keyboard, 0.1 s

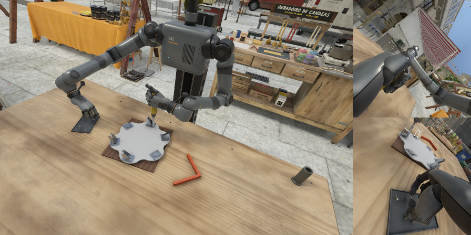R -421 661 753, 2 100 -2, 87 -3 -49, 3, tips 17 32 108, 25 60 109, 6 44 75, -13 40 67. L -90 460 777, -54 -14 83, 82 16 55, 0, tips 70 -93 79, 24 -39 72, 6 -38 71, -13 -34 66. Camera 690, 7 63 77, 99 -11 0

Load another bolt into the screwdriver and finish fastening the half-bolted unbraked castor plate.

-
